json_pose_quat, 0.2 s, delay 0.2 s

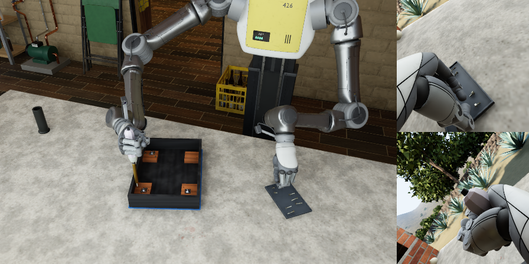R 739 -262 226, 12 99 4, 99 -12 3, 0, tips 23 66 114, 22 45 69, 6 44 69, -11 40 64. L 573 127 28, 2 -4 -100, -90 -43 0, 0, tips 18 -40 122, 19 -62 124, 7 -47 80, -11 -43 71. Base. Camera 1455 127 863, -77 -25 -59, -32 95 0
{"right": {"position": [0.739, -0.262, 0.226], "rotation": [0.472, -0.510, -0.468, -0.546], "gripper": 0.000, "thumb": [0.023, 0.066, 0.114], "index": [0.022, 0.045, 0.069], "middle": [0.006, 0.044, 0.069], "ring": [-0.011, 0.040, 0.064]}, "left": {"position": [0.573, 0.127, 0.028], "rotation": [0.012, 0.846, -0.532, 0.020], "gripper": 0.000, "thumb": [0.018, -0.040, 0.122], "index": [0.019, -0.062, 0.124], "middle": [0.007, -0.047, 0.080], "ring": [-0.011, -0.043, 0.071]}, "base": [0.000, 0.000, 0.000]}

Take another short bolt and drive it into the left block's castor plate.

{"right": {"position": [0.739, -0.262, 0.227], "rotation": [0.470, -0.511, -0.470, -0.545], "thumb": [0.024, 0.069, 0.112], "index": [0.022, 0.051, 0.063], "middle": [0.005, 0.048, 0.065], "ring": [-0.011, 0.047, 0.058]}, "left": {"position": [0.572, 0.128, 0.029], "gripper": 0.001}}
